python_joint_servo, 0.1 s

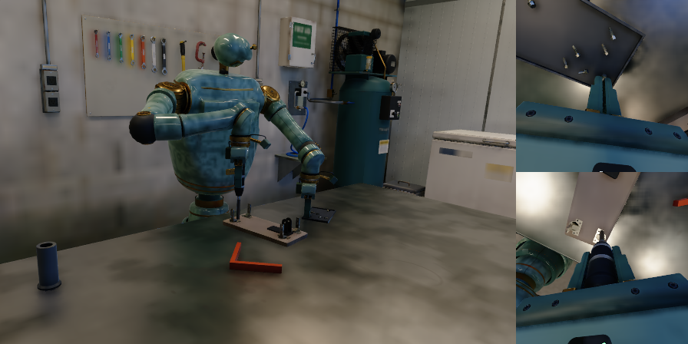R joints 79 45 -75 121 120 -121 69, 419 -178 151, 0 0 -100, 71 -71 0, 33. L joints 55 14 -58 84 88 -124 -46, 499 78 15, 0 0 -100, 62 -78 0, 2. Torso joints 284. Base. Camera 1353 -945 447, -72 66 -21, 67 75 4
right.servo_j([1.383, 0.783, -1.302, 2.104, 2.087, -2.115, 1.212])
right.gripper.move(0.033)
left.servo_j([0.960, 0.252, -1.006, 1.470, 1.533, -2.157, -0.795])
left.gripper.move(0.002)
torso.move(0.284)
base.move(0.000, 0.000, 0.000)

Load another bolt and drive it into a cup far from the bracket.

right.servo_j([1.385, 0.784, -1.301, 2.105, 2.089, -2.115, 1.212])
right.gripper.move(0.000)
left.servo_j([0.957, 0.252, -1.006, 1.467, 1.531, -2.154, -0.800])
left.gripper.move(0.000)
